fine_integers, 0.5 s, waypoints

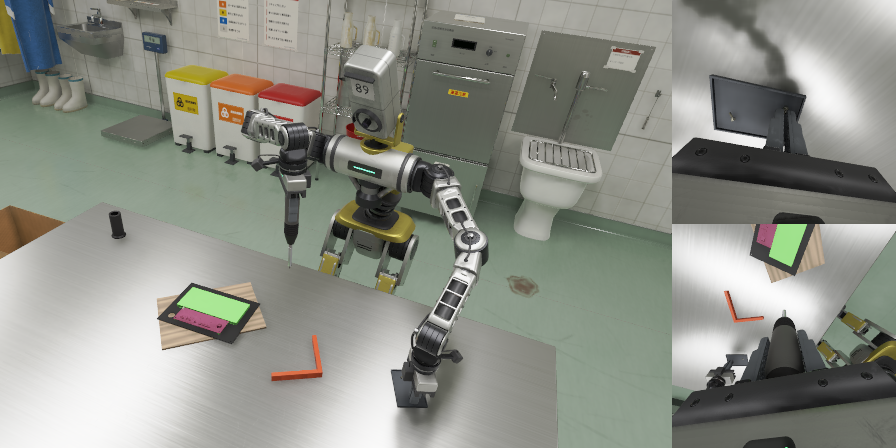R 480 -44 367, 0 0 -100, -72 -69 0, 38. L 563 387 15, 1 -2 -100, 87 50 0, 4. Base. Camera 1355 479 986, -77 -35 -53, -46 89 9
48043,-4441,36659,28881,-12360,11,3762,56330,38720,1519,15707,27052,-181,389,0,0,0

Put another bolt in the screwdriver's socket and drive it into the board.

48010,-4438,36810,28893,-12363,12,2773,56129,38977,1420,15707,27043,-185,696,2,10,2
